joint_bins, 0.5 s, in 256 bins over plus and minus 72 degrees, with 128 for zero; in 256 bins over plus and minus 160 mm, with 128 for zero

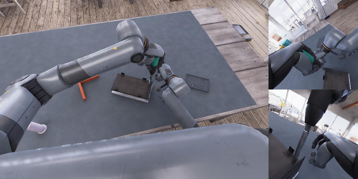R joints -16 18 -21 106 -9 -23 39, 526 -189 64, 42 25 -87, 90 -5 42, 3, tips 17 33 107, 25 60 109, 6 44 75, -13 41 67. L joints 51 25 -60 109 55 -65 8, 463 -145 219, -2 -3 -100, -26 96 -3, 24, tips 18 -26 123, 25 -65 125, 6 -68 124, -14 -60 121. Torso joints 715. Base. Camera 113 -8 690, 45 -6 -89, -12 -99 0

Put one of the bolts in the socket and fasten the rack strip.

128 128 128 128 128 128 128 6 128 128 128 128 128 128 128 128 128 128 128 128 128 127 128 127 128 128 128 25 128 128 128 128 128 128 128 128 128 128 128 128 128 128 128 128
